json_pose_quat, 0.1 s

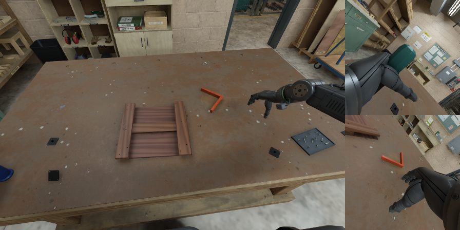R 543 -431 102, 0 0 -100, 94 34 0, 75, tips 12 -5 105, 18 83 106, 3 83 106, -11 84 102, -23 81 89. L 460 558 165, 77 -64 2, -64 -76 -7, 61, tips 13 11 103, 13 -89 104, 5 -37 70, -9 -34 68, -19 -33 67. Base. Camera 131 -9 596, 65 -8 -76, -12 -99 0
{"right": {"position": [0.543, -0.431, 0.102], "rotation": [0.000, 0.574, 0.819, 0.002], "gripper": 0.075, "thumb": [0.012, -0.005, 0.105], "index": [0.018, 0.083, 0.106], "middle": [0.003, 0.083, 0.106], "ring": [-0.011, 0.084, 0.102], "little": [-0.023, 0.081, 0.089]}, "left": {"position": [0.460, 0.558, 0.165], "rotation": [0.219, 0.648, -0.264, 0.680], "gripper": 0.061, "thumb": [0.013, 0.011, 0.103], "index": [0.013, -0.089, 0.104], "middle": [0.005, -0.037, 0.070], "ring": [-0.009, -0.034, 0.068], "little": [-0.019, -0.033, 0.067]}, "base": [0.000, 0.000, 0.000]}

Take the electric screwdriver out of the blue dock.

{"right": {"position": [0.542, -0.432, 0.103], "thumb": [0.012, -0.005, 0.104], "index": [0.018, 0.084, 0.106], "middle": [0.003, 0.084, 0.106], "ring": [-0.010, 0.085, 0.102], "little": [-0.023, 0.083, 0.088]}, "left": {"position": [0.458, 0.558, 0.164], "rotation": [0.220, 0.649, -0.262, 0.680], "gripper": 0.059, "index": [0.013, -0.083, 0.105], "middle": [0.006, -0.036, 0.061], "ring": [-0.008, -0.034, 0.053], "little": [-0.018, -0.035, 0.046]}}
